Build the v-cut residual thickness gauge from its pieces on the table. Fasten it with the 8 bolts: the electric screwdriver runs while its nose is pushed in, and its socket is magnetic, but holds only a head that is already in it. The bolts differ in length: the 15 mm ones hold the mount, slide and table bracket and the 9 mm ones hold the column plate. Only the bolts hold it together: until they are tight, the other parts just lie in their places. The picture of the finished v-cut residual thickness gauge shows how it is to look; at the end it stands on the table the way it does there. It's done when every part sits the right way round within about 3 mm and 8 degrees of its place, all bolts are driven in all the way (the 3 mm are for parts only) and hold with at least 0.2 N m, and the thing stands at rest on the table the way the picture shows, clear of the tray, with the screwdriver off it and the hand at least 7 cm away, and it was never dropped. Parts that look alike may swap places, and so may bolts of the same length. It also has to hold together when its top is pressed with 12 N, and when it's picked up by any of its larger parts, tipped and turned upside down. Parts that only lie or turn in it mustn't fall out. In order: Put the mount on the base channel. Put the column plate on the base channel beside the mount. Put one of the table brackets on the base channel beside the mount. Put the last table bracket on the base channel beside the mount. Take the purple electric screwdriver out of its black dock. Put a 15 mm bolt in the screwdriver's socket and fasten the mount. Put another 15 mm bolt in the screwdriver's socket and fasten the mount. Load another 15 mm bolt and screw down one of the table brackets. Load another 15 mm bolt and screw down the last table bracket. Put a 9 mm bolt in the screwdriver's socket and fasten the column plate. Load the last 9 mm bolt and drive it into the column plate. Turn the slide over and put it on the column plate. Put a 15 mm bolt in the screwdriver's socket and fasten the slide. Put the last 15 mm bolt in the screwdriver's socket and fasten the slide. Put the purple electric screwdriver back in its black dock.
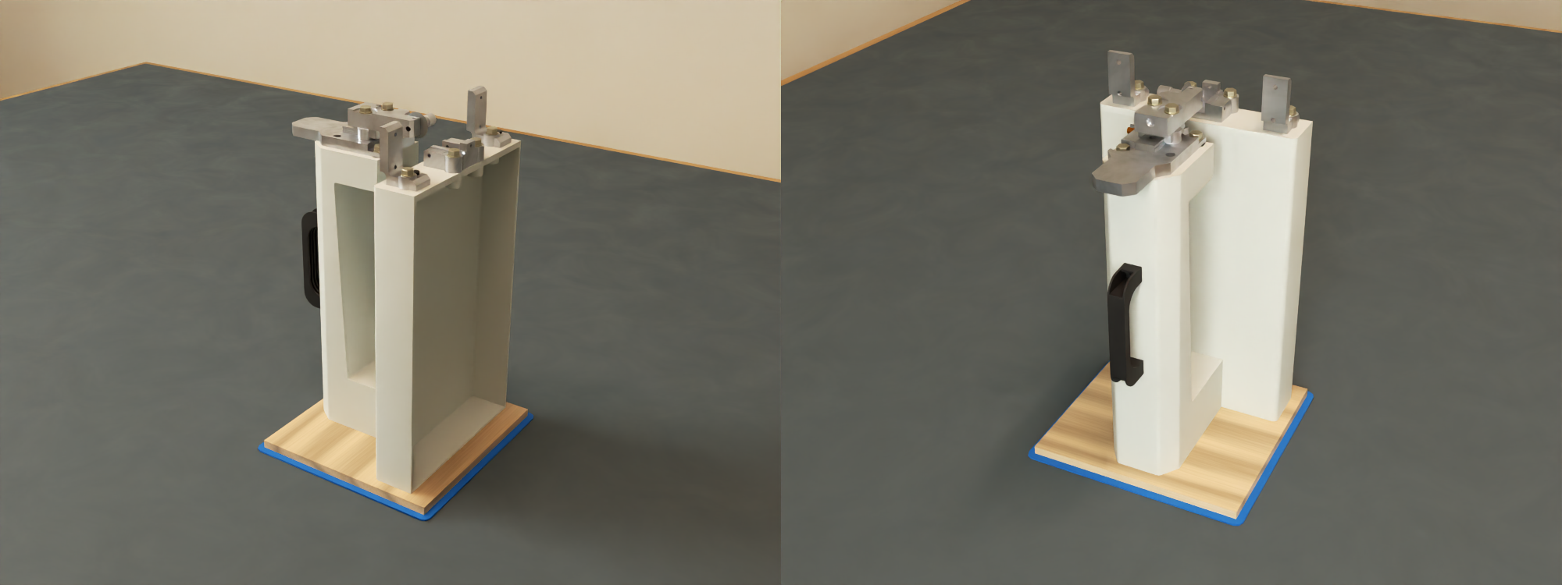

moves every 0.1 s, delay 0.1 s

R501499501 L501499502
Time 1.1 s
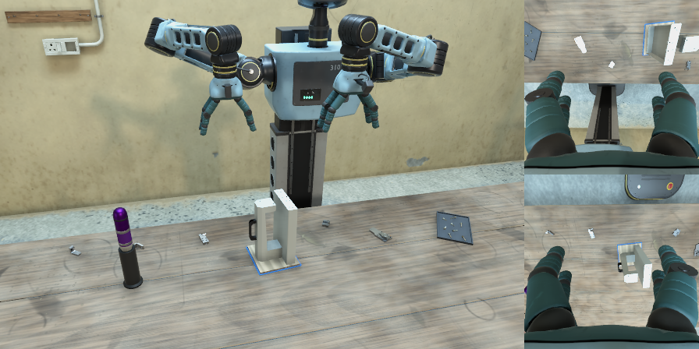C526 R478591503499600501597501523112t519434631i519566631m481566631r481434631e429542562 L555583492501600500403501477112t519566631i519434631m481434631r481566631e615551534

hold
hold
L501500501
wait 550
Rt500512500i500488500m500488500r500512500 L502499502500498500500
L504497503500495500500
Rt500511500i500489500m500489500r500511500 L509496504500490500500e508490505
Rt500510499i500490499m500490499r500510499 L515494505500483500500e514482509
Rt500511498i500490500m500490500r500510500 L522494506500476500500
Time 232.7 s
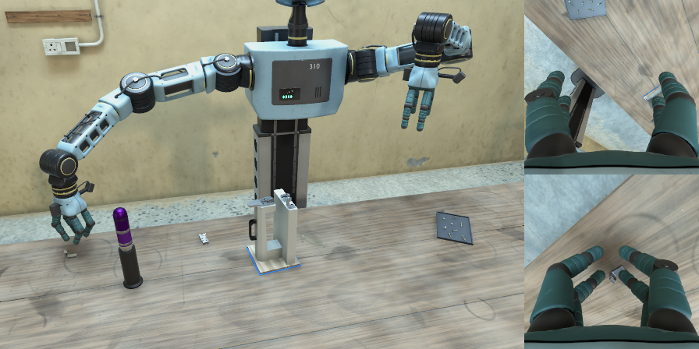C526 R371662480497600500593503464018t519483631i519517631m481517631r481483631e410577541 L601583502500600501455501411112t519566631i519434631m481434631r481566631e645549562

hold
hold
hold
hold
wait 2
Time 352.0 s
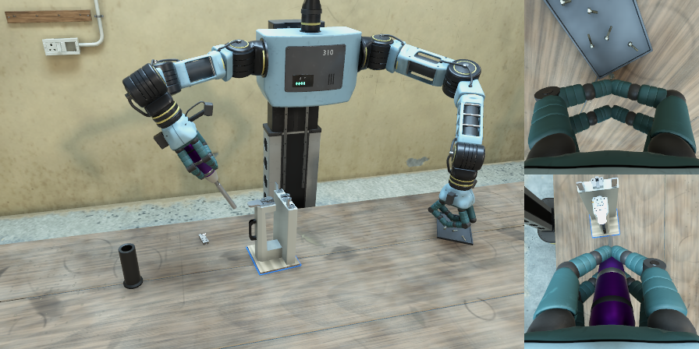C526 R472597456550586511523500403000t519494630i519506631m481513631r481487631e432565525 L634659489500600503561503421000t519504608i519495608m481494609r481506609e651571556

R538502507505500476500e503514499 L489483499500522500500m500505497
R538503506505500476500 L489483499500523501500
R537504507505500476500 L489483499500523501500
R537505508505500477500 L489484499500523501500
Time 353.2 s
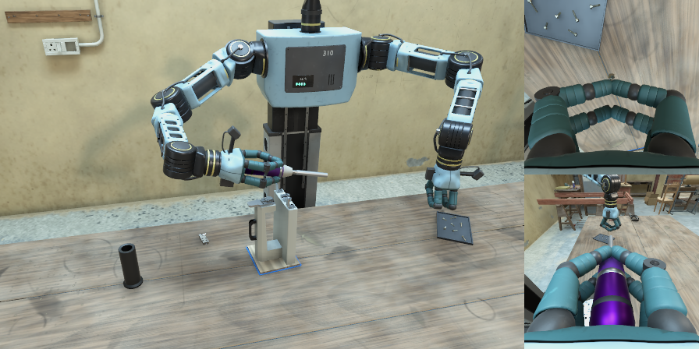C526 R513603462597514521522499402000t519494630i519506631m481513631r481487631e440588525 L620642486501600503481503402000t519504608i519495608m481494609r481506609e650563553

R525511507503500488500e521529502 L487486498500523501500
R518506506502500493500 L486486498500523500500
R512503505e511514502 L485487499500523500500
R507500503 L485487499500522501500
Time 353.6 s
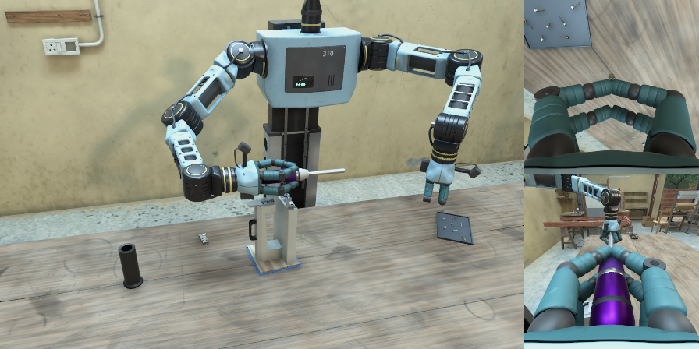C526 R520606464598500521521500402000t519494630i519506631m481512631r481487631e445595526 L616638485501600503458503409000t519504608i519495608m481494609r481506609e649562551

L485487499500522501500
L485487498500523501500
L485487497500523500500
L485487497500523500500
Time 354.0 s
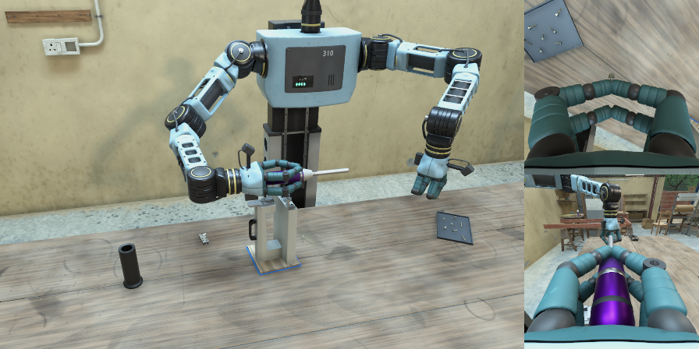C526 R522606464598499521521500402000t519494630i519506631m481512631r481487631e446597526 L610633485501600502432502426000t519504608i519495608m481494609r481506609e646560549

L485487498500522500500
L485487498500522501500
L485487498500523501500
L485487498500523501500
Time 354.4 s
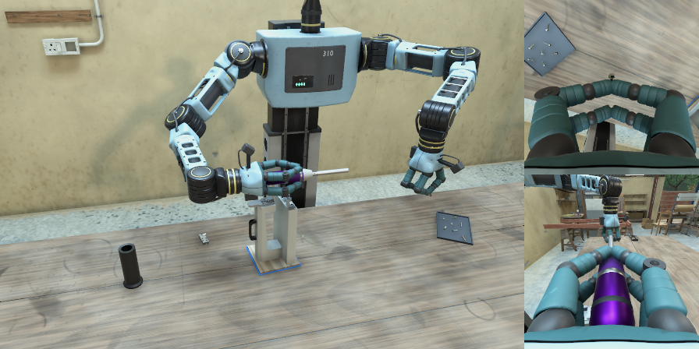C526 R522606464598499521521500402000t519494630i519506631m481512631r481487631e446597526 L605629483502600502415503447000t519504608i519495608m481494609r481506609e644559547

L484487498500523501500
L483488498500523500500
L484488498500523500500
L484488499499522500500
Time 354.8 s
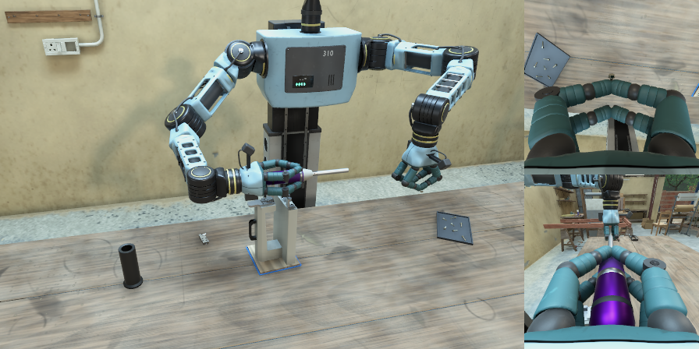C526 R522606464598499521521500402000t519494630i519506631m481512631r481487631e446597526 L600625482502600502404502473000t519504608i519495608m481494609r481506609e641558544

L484488499499522501500
L484488499500522501500e489493492
L484488498500523501500
L484487497500523500500
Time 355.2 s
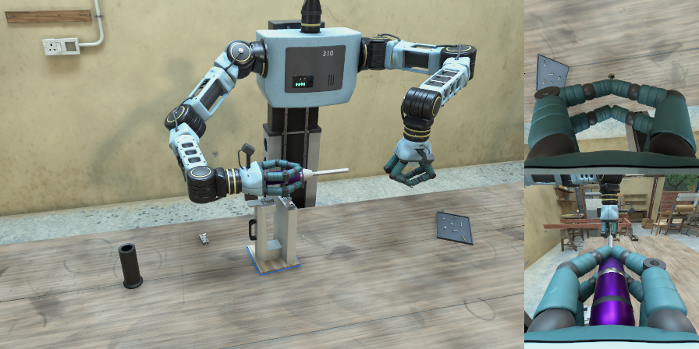C526 R522606464598499521521500402000t519494630i519506631m481512631r481487631e446596526 L594621481502600501400502499000t519504608i519495608m481494609r481506609e638555542

L484488497500523500500
L484488498500523500500
L484489499500523501500
L484489499499523501500
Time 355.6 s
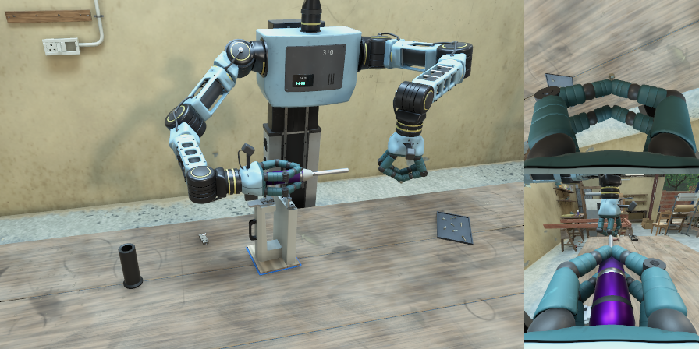C526 R522606464598499521521500402000t519494630i519506631m481512631r481487631e446596526 L589617480502600501403502524000t519504608i519495608m481494609r481506609e635554540

L484489499499522501500
L484490498499522500500
L484490498500523500500
L484491498500523500500
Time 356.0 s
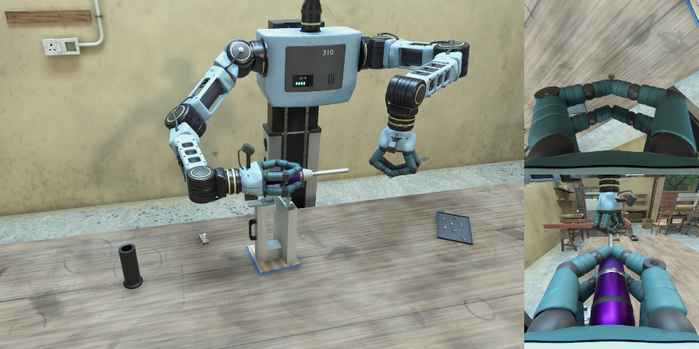C526 R522606464598499521521500402000t519494630i519506631m481512631r481487631e446596526 L583614479502600500413501549000t519504608i519495608m481494609r481506609e631553538

L484490498500523500500
L484490498500522500500
L484490498500522501500
L483491498499523501500
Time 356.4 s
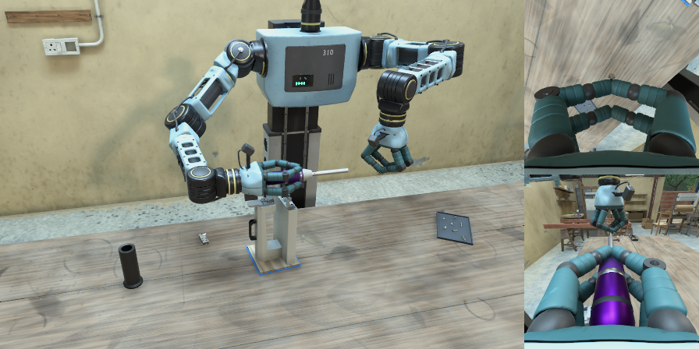C526 R522606464598499521521500402000t519494630i519506631m481512631r481487631e446596526 L578611478502600500429501571000t519504608i519495608m481494609r481506609e627552535

L483491498499523500500
L483493498499523500500
L483494498500522500500
L484496498500521500500
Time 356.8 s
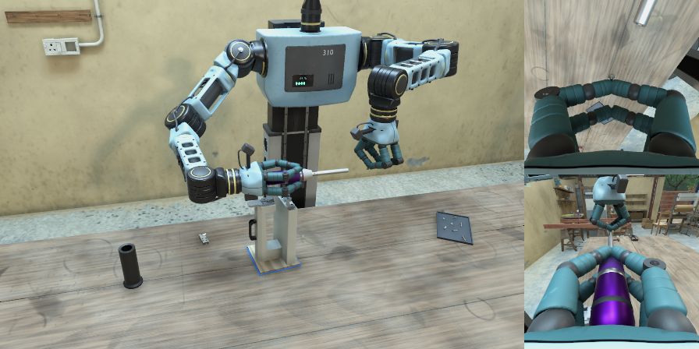C526 R522606464598499521521500402000t519494630i519506631m481512631r481487631e446596526 L572608476502600499451502587000t519504608i519495608m481494609r481506609e622552534

L486497499500519500500
L490498499499515500500
L493499500499510501500
L496499500500506501500
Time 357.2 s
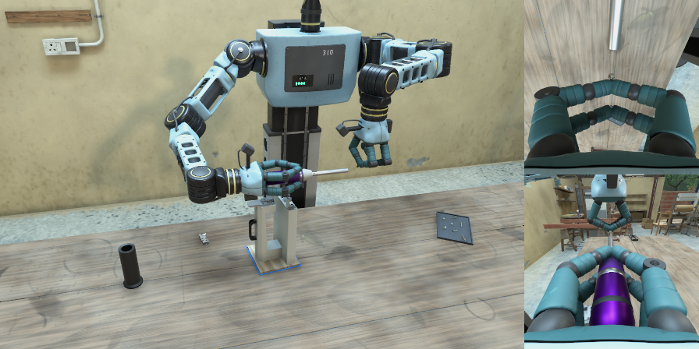C526 R522606464598499521521500402000t519494630i519506631m481512631r481487631e446596526 L567607475502600499473501596000t519504608i519495608m481494609r481506609e617552532

L499500501
L500500502500501500500
L501500502
hold
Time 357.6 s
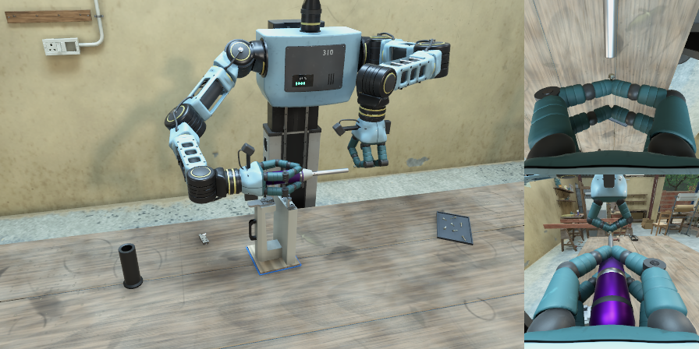C526 R522606464598499521521500402000t519494630i519506631m481512631r481487631e446596526 L565607475501600499478501598000t519504608i519495608m481494609r481506609e616552532

hold
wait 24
R502498502
R503498503e502506500
R504497504
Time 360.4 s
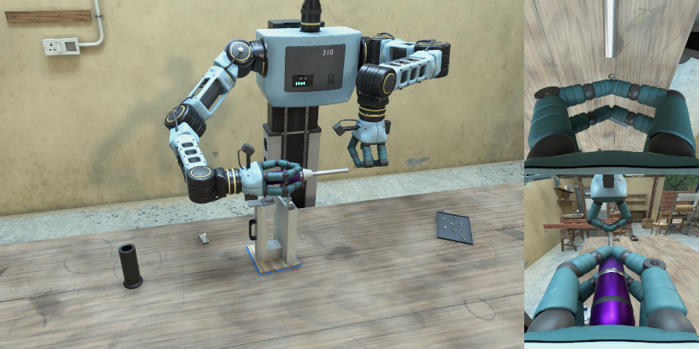C526 R522606464598499521521500402000t519494630i519506631m481512631r481487631e446596526 L566607475501600499478501598000t519504608i519495608m481494609r481506609e616552532

R506497504
R507496504e505505501
R507496504
R507496504
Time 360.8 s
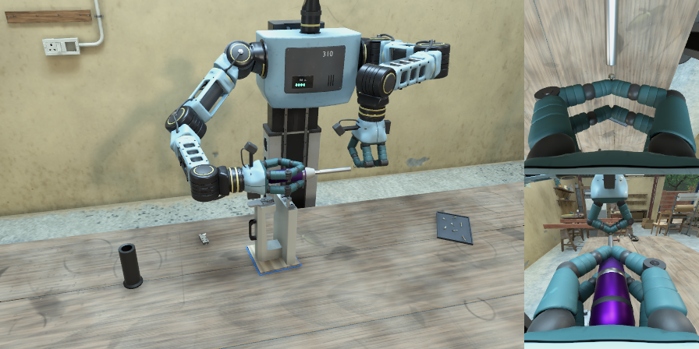C526 R524605465598499521521500402000t519494630i519506631m481512631r481487631e447599527 L566607475501600499478501598000t519504608i519495608m481494609r481506609e616552532

R505496503
R504497503
hold
hold
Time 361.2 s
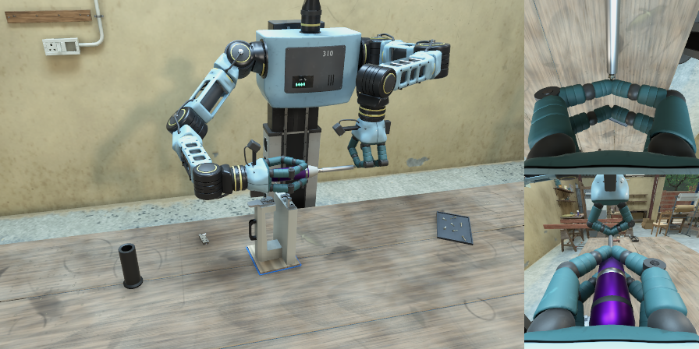C526 R525605466598499521521500402000t519494630i519506631m481512631r481487631e447599527 L566607475501600499478501598000t519504608i519495608m481494609r481506609e616552532

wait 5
R501498501
hold
R502498502
R504498503
R506499503
R506499503
R507499503
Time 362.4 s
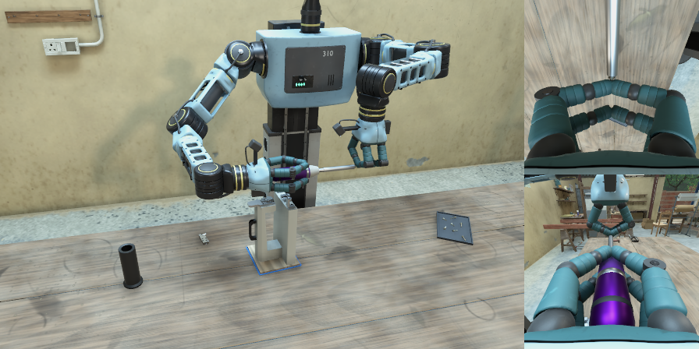C526 R526605466598499521521500402000t519494630i519506631m481512630r481487631e447599527 L566607475501600499478501598000t519504608i519495608m481494609r481506609e616552532

R506499503
R507499503
Li500503498r500495497
R506499503
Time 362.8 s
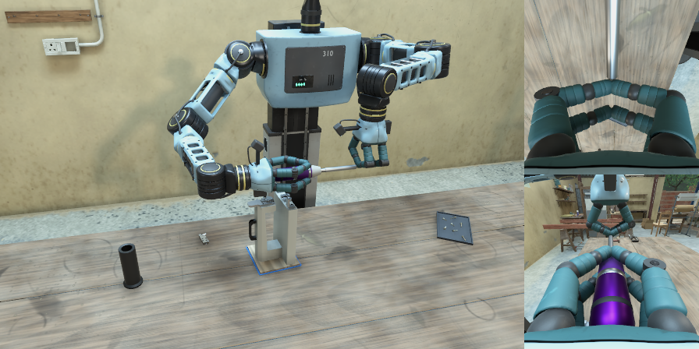C526 R527605466598499521521500402000t519494629i519506631m481512630r481487631e448600527 L566607475501600499478501597000t519504608i519495608m481494609r481506609e617552532

Lt500498498i500504497m500506496r500494496
Lt500497498i500505497m500507495r500493495
R502499503
R500498502 Lt500496497i500506496m500508494r500492494
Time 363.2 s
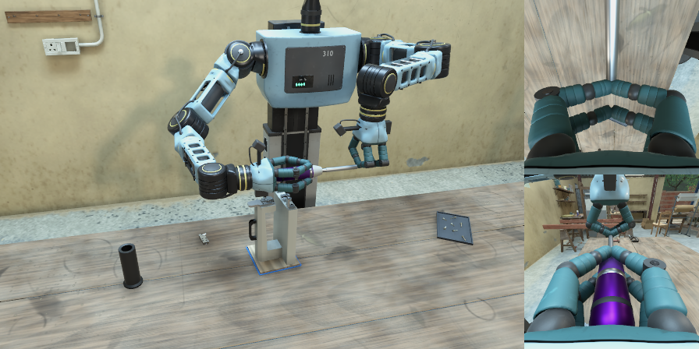C526 R528605466598499521521500402000t519494629i519506631m481512630r481487631e448600527 L566607475501600499478501598000t519504608i519495608m481494609r481505609e617552532

R498498502 Li500506495
Li500507494m500509493r500491493
Lt500495496
Li500508494m500510493
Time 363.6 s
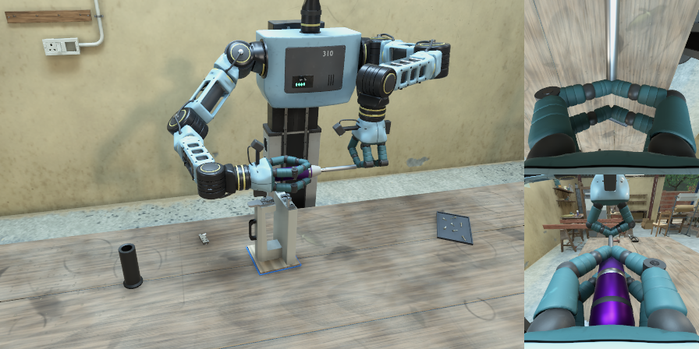C526 R527605466598499521521500402000t519494629i519506631m481512630r481487631e448600527 L566607475501600499478501598000t519504608i519495608m481494609r481505609e616552532

Li500509493m500510492r500490492
Lt500494495m500511491r500489491
Li500510492
Lt500493494m500512490r500488490
Li500511491
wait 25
Li500510491
Lt500497498i500505497m500506496r500494496
Lt500501500i500499500m500499500r500501500
Lt500503500i500497500m500497500r500503500
Lt500505500i500495500m500496500r500504500
Lt500505500i500495500m500496499r500504499
hold
R501499501 Li500498500
